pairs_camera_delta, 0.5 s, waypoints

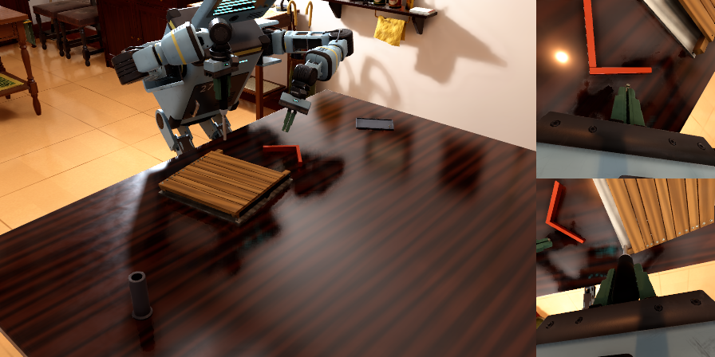R -150 -279 1809, 0 87 49, -68 37 -64, 29. L 66 -185 2022, -34 94 9, -94 -35 7, 2. Base. Camera 920, 0 -87 -50

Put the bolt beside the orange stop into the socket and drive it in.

R: position x=+76 y=-37 z=+24 rotation rx=-0.2 ry=-0.5 rz=-0.5 grip=-29 | L: position x=+16 y=-19 z=-7 rotation rx=-31.4 ry=+7.1 rz=+15.2 grip=+1 | base forward=+0 left=+0 turn_left=+0.0
